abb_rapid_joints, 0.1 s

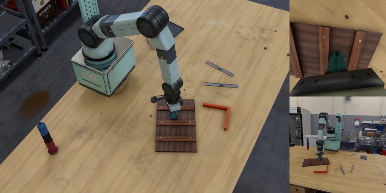R joints 2 55 -1 116 5 10 -53, 410 -51 22, 0 0 -100, -70 71 0, 5. Camera 917 -1001 1465, -37 53 -77, 86 51 -6
MoveAbsJ [1.9,55.0,-1.2,115.5,5.4,9.7,-52.6], vmax, fine, tool0;
g_MoveTo 4.9;

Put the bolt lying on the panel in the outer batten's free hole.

MoveAbsJ [1.3,53.5,-1.7,115.9,5.3,11.1,-52.3], vmax, fine, tool0;
g_MoveTo 3.2;
